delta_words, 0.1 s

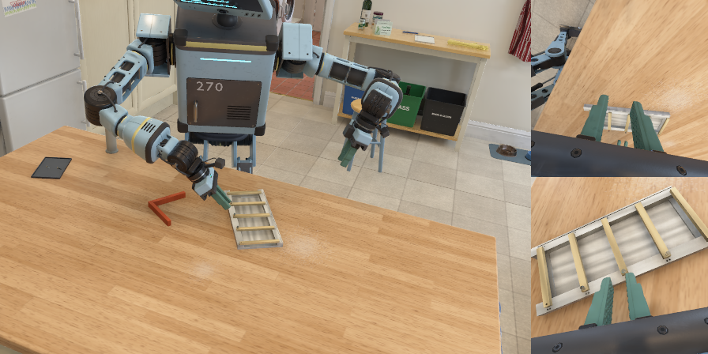R -53 841 1330, 64 76 5, 2 4 -100, 18. L 310 714 1436, -35 94 -3, 6 -1 -100, 30. Base. Camera 1665, 4 48 87, 100 -8 0

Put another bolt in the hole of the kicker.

R left 28 up 9 away 11 tipaway 5 cw 7 close 1 L right 0 tipaway 0 B500500500
